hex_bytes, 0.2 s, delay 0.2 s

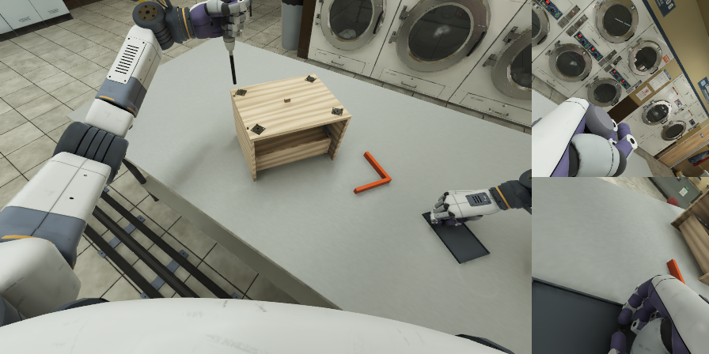R 512 593 260, -7 100 1, -99 -7 8, 2, tips 18 34 106, 18 60 108, 7 43 74, -10 40 66, -22 39 59. L -33 181 573, 90 0 -44, -44 5 -90, 0, tips 35 -65 102, 20 -40 66, 6 -39 66, -9 -34 61, -22 -33 58. Base. Camera 593, 0 81 58, 100 0 0

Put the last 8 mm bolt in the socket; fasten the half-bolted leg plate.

7FE802814800800800FE68078297F68077CC7EC80A8027EF800800800800800800800800800800800800FFF800800800800800800800800800800800800800800800800800800
